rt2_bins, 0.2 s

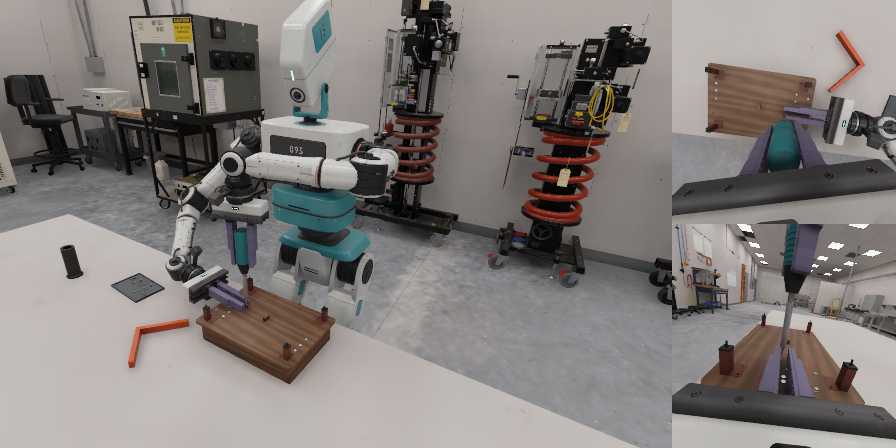R 456 32 78, 3 99 -11, 100 -3 1, 13. L 451 41 216, 1 0 -100, 25 -97 0, 37. Base. Camera 1070 628 687, -81 -42 -40, -48 88 4

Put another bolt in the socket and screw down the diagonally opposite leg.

0 128 128 130 128 128 128 229 128 128 132 128 128 128 255 128 128 128
